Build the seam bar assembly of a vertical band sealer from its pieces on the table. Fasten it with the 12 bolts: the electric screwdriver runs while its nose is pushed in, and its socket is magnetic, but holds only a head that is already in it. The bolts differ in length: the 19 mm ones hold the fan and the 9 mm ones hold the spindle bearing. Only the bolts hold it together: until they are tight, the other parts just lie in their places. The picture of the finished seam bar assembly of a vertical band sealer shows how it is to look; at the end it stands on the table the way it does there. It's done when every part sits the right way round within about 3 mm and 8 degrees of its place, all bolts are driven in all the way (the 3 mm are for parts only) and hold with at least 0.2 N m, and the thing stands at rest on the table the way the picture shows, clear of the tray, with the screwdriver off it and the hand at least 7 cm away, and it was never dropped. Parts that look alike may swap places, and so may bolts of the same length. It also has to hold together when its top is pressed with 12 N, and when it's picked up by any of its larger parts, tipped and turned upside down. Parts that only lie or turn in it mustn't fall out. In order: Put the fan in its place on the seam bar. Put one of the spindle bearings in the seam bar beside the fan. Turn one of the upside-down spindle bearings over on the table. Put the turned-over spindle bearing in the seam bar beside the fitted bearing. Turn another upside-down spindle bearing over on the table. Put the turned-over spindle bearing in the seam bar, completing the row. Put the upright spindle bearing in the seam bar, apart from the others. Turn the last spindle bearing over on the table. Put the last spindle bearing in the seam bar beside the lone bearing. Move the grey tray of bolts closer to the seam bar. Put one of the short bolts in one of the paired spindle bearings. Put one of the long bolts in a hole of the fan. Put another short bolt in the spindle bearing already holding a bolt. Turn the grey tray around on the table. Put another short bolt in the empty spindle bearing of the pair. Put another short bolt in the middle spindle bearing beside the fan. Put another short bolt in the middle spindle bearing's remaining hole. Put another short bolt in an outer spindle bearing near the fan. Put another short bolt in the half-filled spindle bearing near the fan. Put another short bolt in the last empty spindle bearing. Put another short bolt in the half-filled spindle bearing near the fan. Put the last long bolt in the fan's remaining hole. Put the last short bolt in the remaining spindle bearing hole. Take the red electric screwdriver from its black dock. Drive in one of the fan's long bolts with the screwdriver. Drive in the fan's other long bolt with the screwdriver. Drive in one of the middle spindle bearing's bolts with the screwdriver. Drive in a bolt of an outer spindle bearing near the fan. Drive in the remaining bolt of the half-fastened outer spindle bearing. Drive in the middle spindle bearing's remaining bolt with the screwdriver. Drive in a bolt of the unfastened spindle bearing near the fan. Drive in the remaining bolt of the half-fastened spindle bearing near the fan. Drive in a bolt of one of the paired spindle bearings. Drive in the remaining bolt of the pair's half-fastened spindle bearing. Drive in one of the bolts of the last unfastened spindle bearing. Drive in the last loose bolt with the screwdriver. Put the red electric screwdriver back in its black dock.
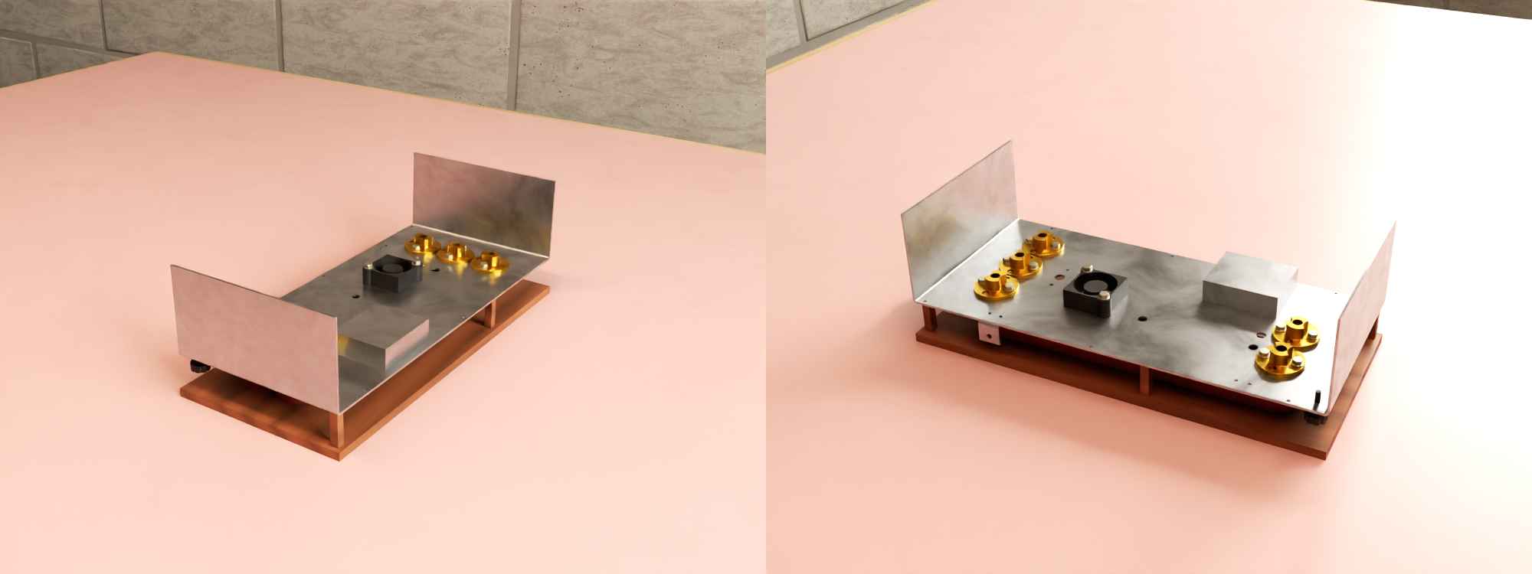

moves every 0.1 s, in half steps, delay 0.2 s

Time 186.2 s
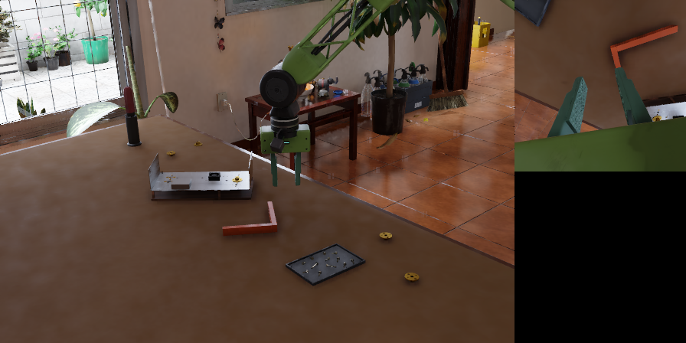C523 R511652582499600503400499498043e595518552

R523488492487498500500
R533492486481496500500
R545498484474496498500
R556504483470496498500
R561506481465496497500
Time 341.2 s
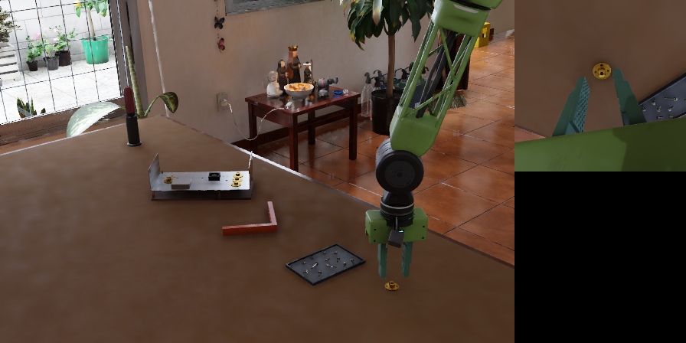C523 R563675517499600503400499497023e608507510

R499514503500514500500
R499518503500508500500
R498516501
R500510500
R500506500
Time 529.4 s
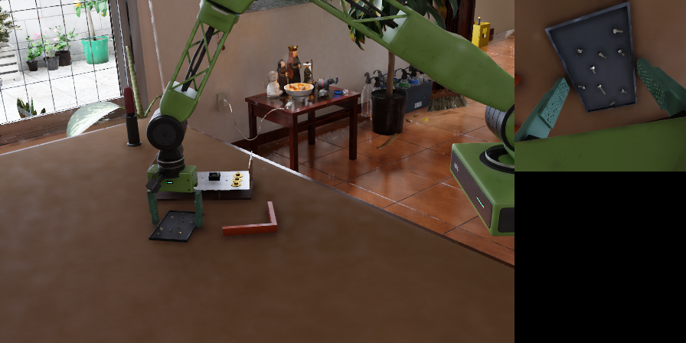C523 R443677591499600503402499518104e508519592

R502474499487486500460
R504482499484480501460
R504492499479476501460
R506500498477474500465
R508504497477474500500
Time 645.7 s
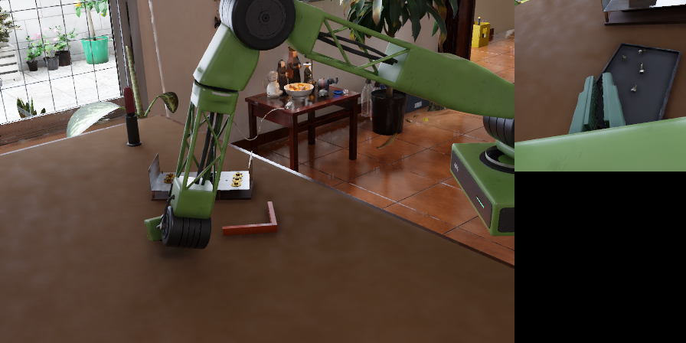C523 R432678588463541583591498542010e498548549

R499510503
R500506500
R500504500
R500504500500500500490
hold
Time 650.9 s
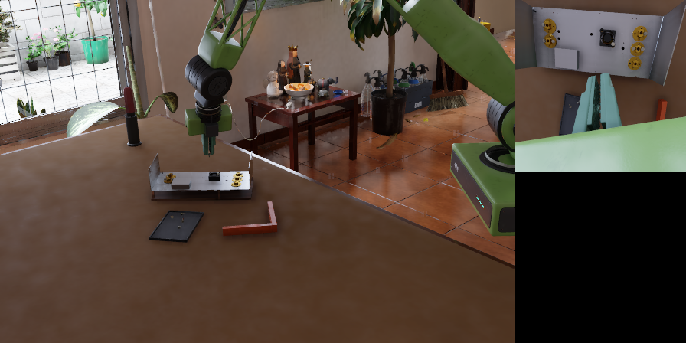C523 R462651633494596527596498528005e530496607

R540546550471506491500
R536552545472506493500
R530556538475504494500
R521550531479502494500
R515540520486502496500
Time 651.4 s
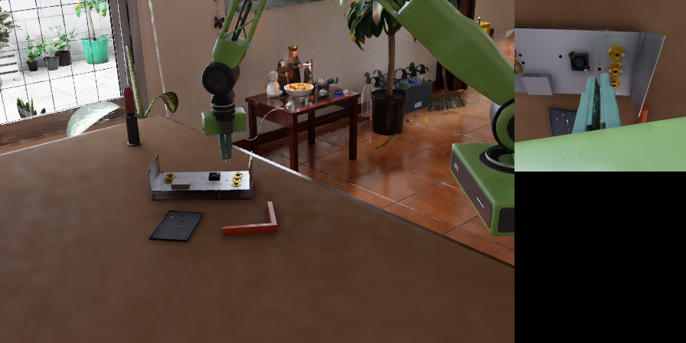C523 R473664648502600498597499524005e528503632

R510526511491502499500
R505514502
R503508501
hold
R500500500
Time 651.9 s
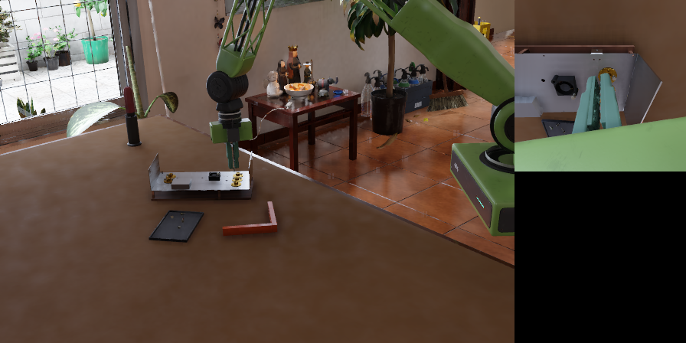C523 R476672652504599488597499522005e525508639

hold
hold
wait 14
R500504500
R500506500
R500508500
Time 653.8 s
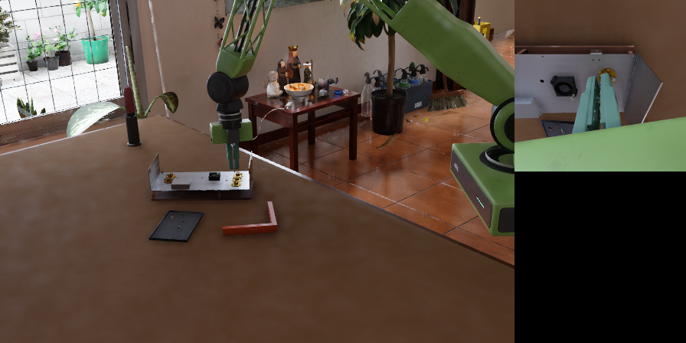C523 R476672652504599488597499522005e525509639

R500508500
R500506500
R500504500
R500504500
hold
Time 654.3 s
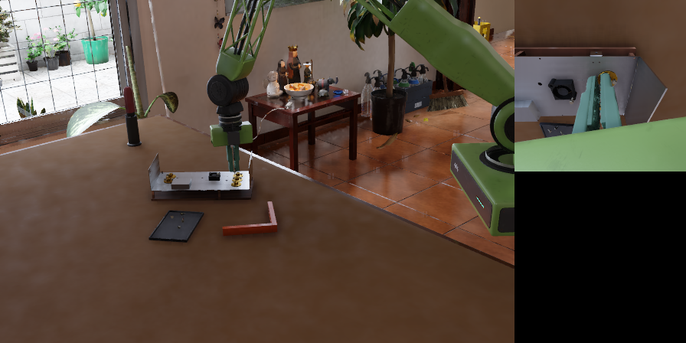C523 R476674652504599488597499522005e524510639

R500504500
hold
R500506500
hold
hold
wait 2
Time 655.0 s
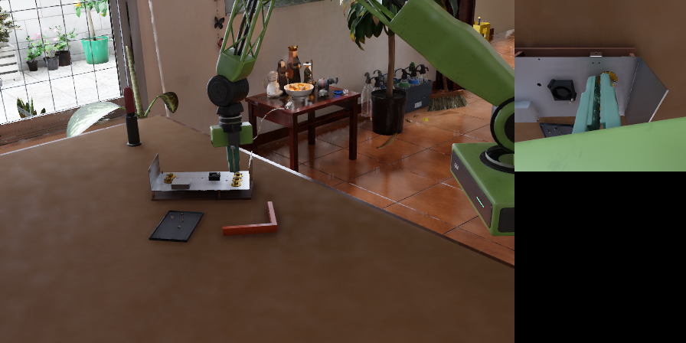C523 R476674652504599488597499522005e524510639

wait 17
R498504501
R498502501
R498500501
R500496500
hold
R500500500
R500502500
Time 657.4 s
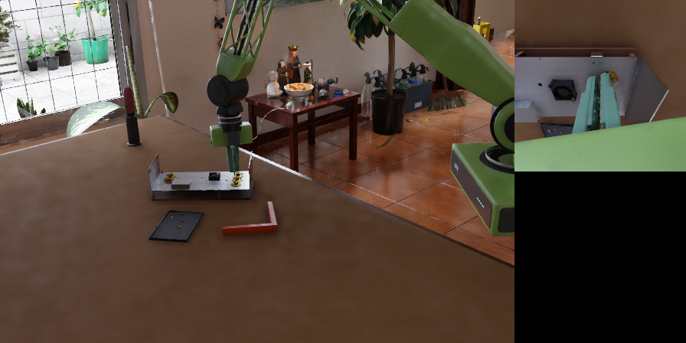C523 R475674652504599489597499522005e524510639

R500504500
hold
R500504500
hold
hold
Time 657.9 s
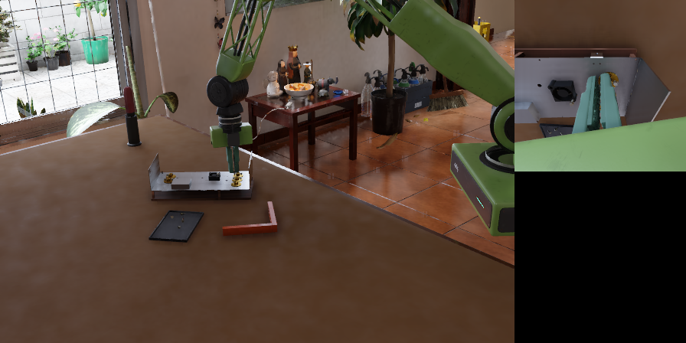C523 R475675652504599488597499522005e524510639

hold
hold
hold
hold
hold
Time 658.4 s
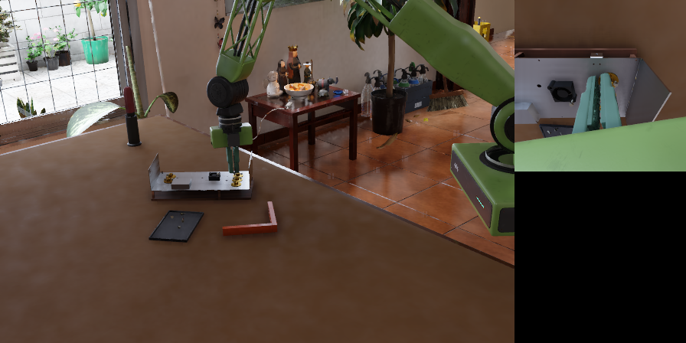C523 R475675652504599488597499522005e524511639

hold
hold
hold
hold
hold
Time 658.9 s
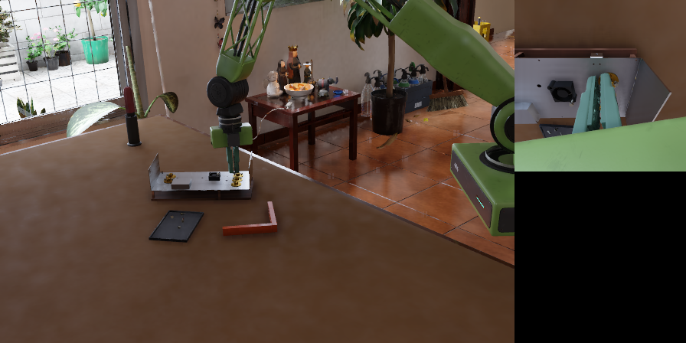C523 R475675652504599488597499522005e524511639

hold
hold
hold
hold
hold
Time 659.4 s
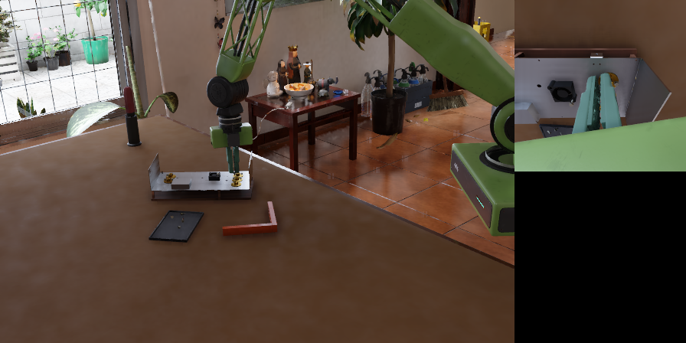C523 R475675652504599488597499522005e524511639

hold
hold
hold
hold
hold
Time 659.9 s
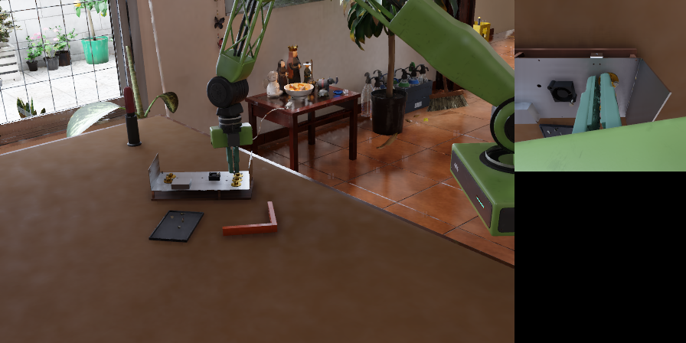C523 R475675652504599488597499522005e524511639

hold
hold
hold
hold
hold
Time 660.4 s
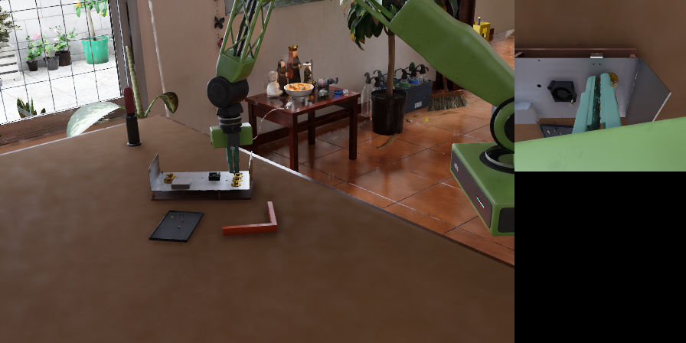C523 R475675652504599488597499522005e524511639

hold
hold
hold
hold
hold
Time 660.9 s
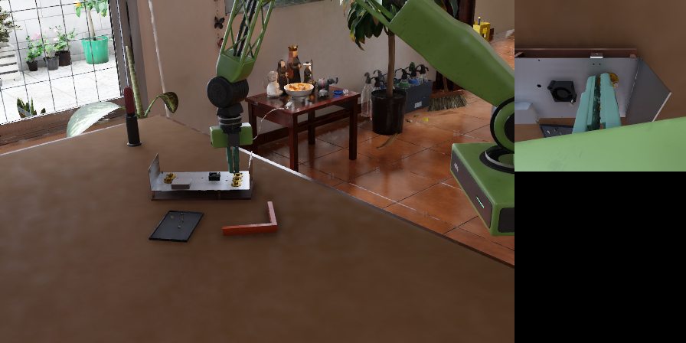C523 R475675652504599488597499522005e524511639

hold
hold
hold
hold
hold
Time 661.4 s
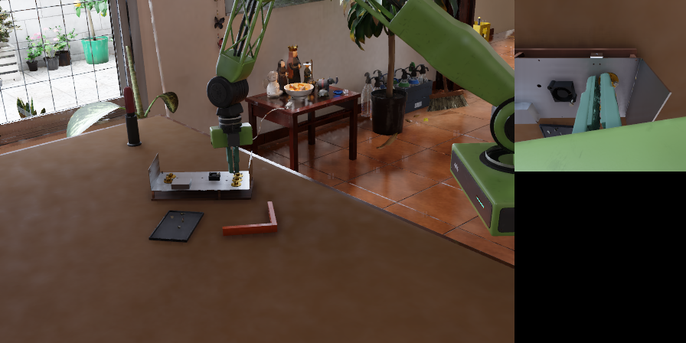C523 R475675652504599488597499522005e524511639

hold
hold
hold
hold
hold
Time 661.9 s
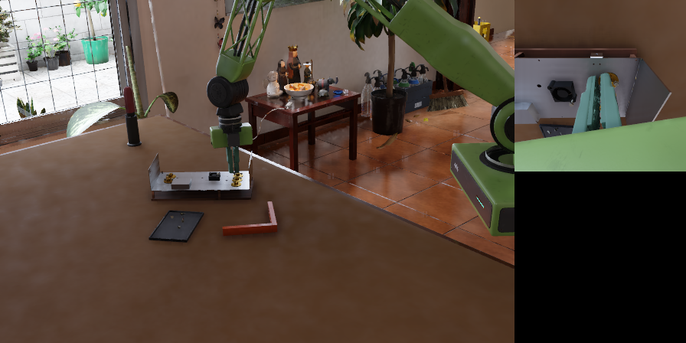C523 R475675652504599488597499522005e524511639

hold
hold
hold
hold
hold
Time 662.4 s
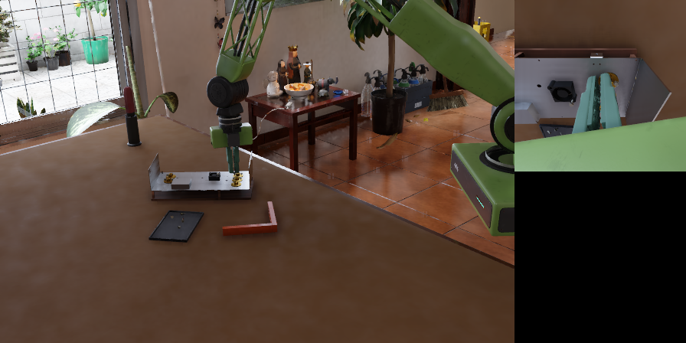C523 R475675652504599488597499522005e524511639

hold
hold
hold
R500500500500500500514
R500500500500500500504
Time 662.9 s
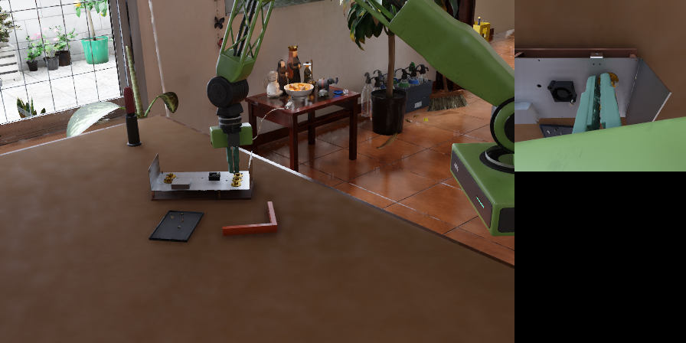C523 R475675652504599488597499522005e524511639

hold
hold
R500500500
R500496500
R499490498
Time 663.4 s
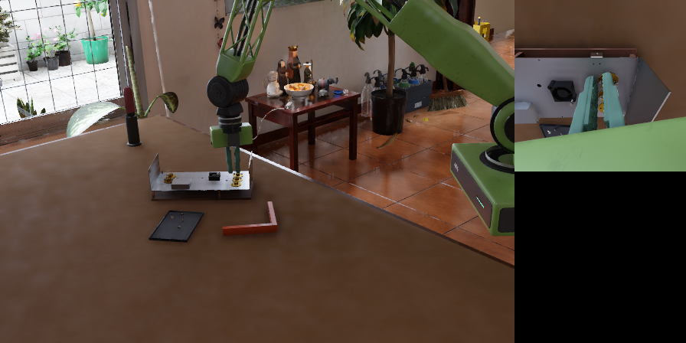C523 R475675652504599488597499522010e524510639

R496484493504502501500
R491482486509504501500
R487482475516504503500
R484484465520506504500
R479486458523508505500
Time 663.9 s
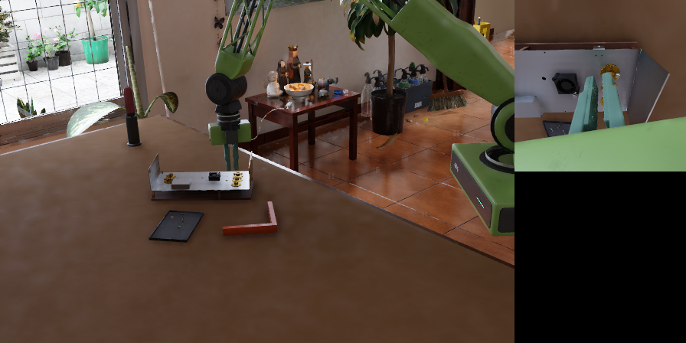C523 R474671649503600495598498520010e525507634

R478488459524508502500
R478488461524508502500
R478492461523508505500
R478492461523508505500
R476494455526510502500
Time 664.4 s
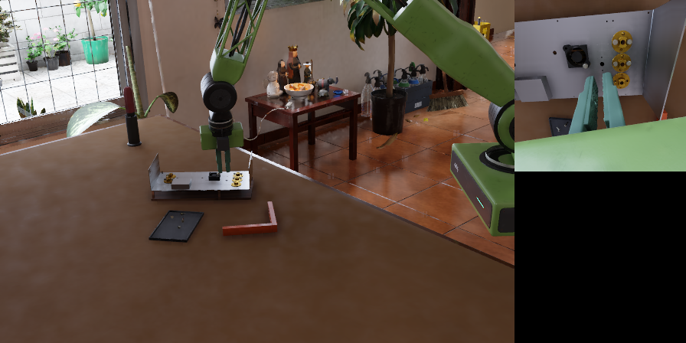C523 R468668639500599516599498513010e522505617

R472494448530512502524
R470494443535512503500
R471494440535512503500
R471496440534512501500
R474498441534512499500
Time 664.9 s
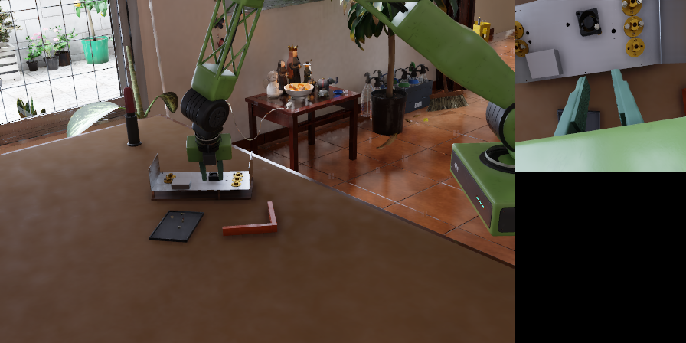C523 R461666624501591542600498502034e516509595

R471500440535512498500
R471504440535510498500
R471506440535510498500
R473508439535512497500
R472510438535512497500
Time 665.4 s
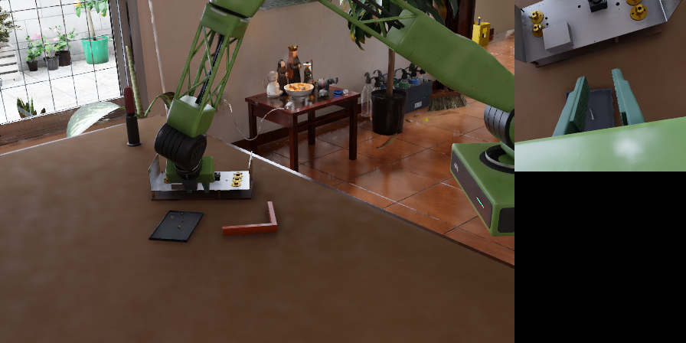C523 R453666608507573567600498491034e507523573

R473514439535512497500
R476516443532512495500
R479520446530510494500
R483518457526508495500
R487516468520506495500
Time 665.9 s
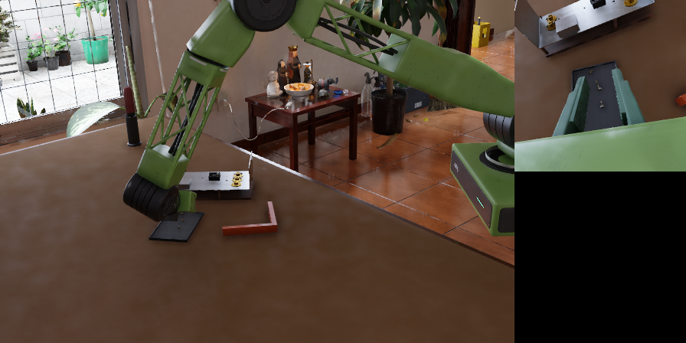C523 R446670592518550585598498480034e498545554

R492512482511504496500
R497508491506502498500
R499504498
hold
hold
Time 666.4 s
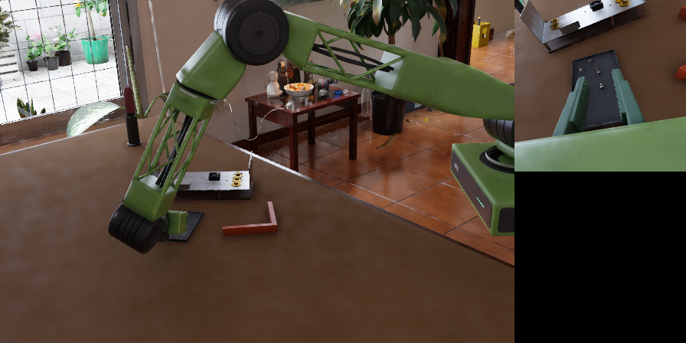C523 R444673586522541589597498477034e495554549

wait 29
R500502500500500500476
R499502503
R498504505500496500500
R499508509500494500500
R501514508500492500500
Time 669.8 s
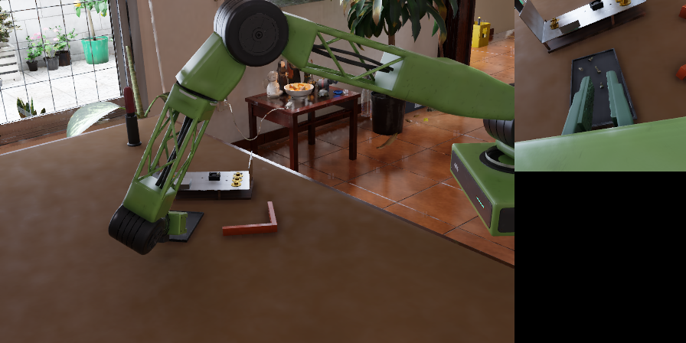C523 R444674587521541589598498478009e495555549

R499516511500492500500
R498514511500492500500
R497514510500492500500
R498514505
R499512503
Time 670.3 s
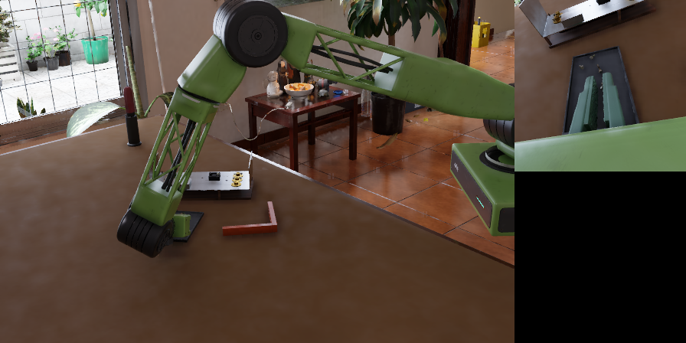C523 R444677590514541590599498485010e494556549

R499510504
R501508504
R501506502
R500504500
R500504500500498500490
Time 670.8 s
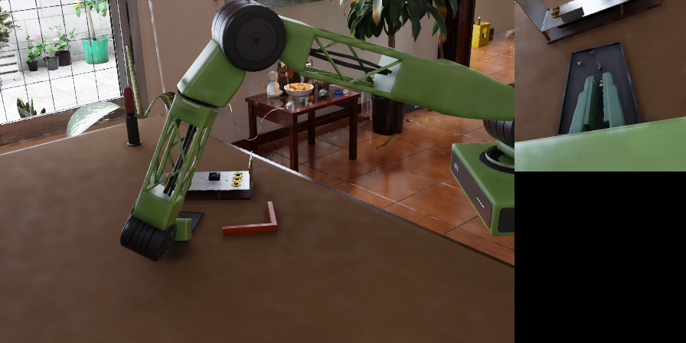C523 R444680590514541590599498486010e493557550

hold
hold
R500504500
hold
hold
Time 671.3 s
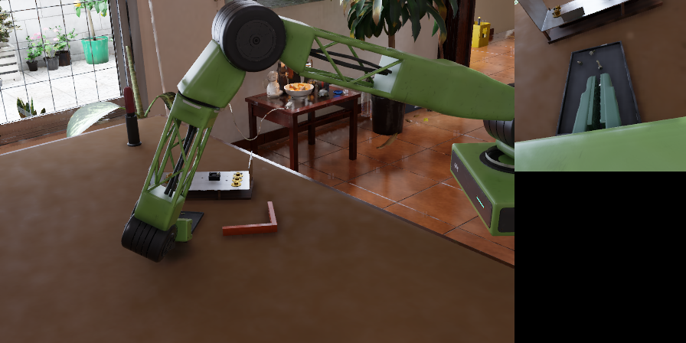C523 R444680591513541590599498486005e494557549

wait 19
R500502500
R500500500
R501494502
R503488503
R504476507494502502500
R506464511490502501500
R513450519482502502500
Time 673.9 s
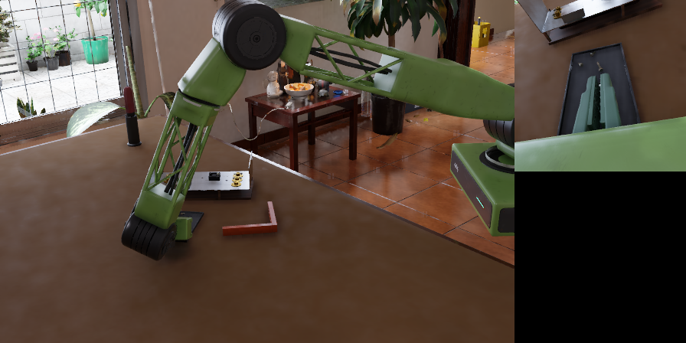C523 R444678591513541590599498486005e495554550

R519442525475504502500
R524434532470506504500
R526434538464506506500
R529438543462506507500
R532444544462506507500
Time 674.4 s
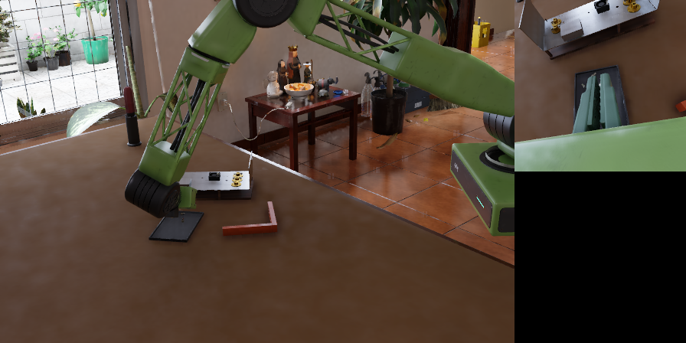C523 R448665597514556581599498484005e502535559

R533456546462506507500
R536462549462506507500
R536474551462506507500
R536484551462506507500
R537498553464506506500
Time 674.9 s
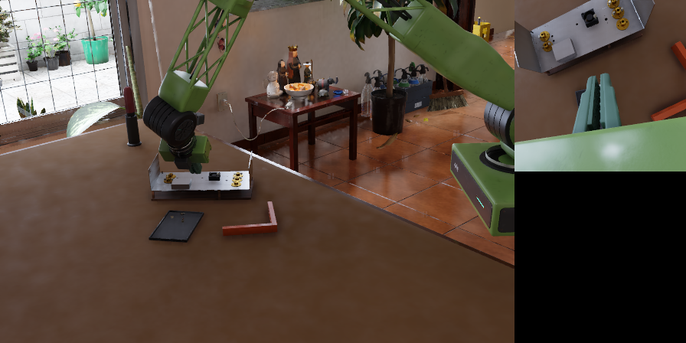C523 R456651609513581557598499480005e517509579

R537510553463506508500
R535522552463506508500
R535528552463504508500
R533540546463504510500
R531550542465506510500
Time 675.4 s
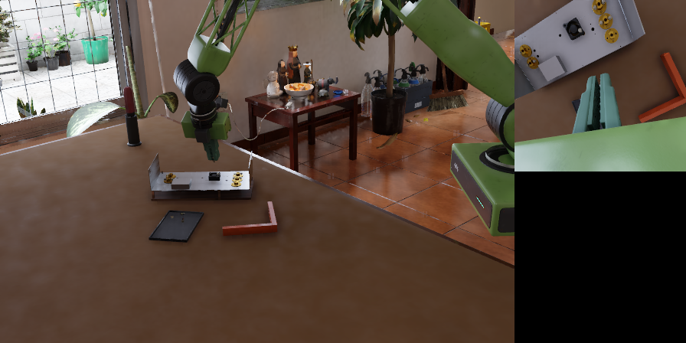C523 R467652625508597523597498475005e528497605

R526556540469506508500
R520558535471504508500
R515552526477502508500
R510544516485502505500
R506530506491502503500
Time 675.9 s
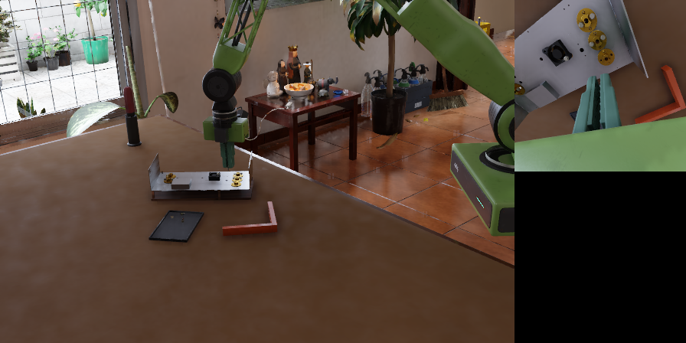C523 R475666636500600494596498471005e526503625

R503518503
R500508500
hold
hold
hold
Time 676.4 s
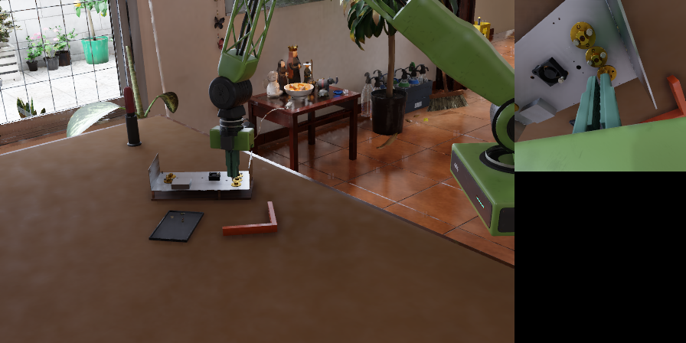C523 R476672638498599488595499470005e524506628

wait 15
R500504500
R500508500
R500510500
R500508500
R500506500
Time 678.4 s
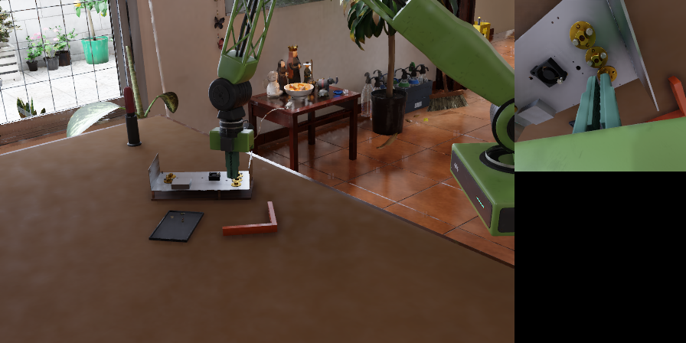C523 R476673638498599488595499470005e524507629

R500506500
hold
R500504500
R500504500
R500504500
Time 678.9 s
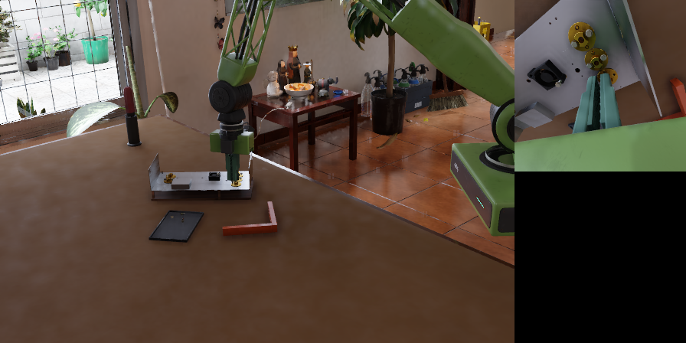C523 R476674638498599488595499470005e523508629

R500504500
hold
hold
hold
hold
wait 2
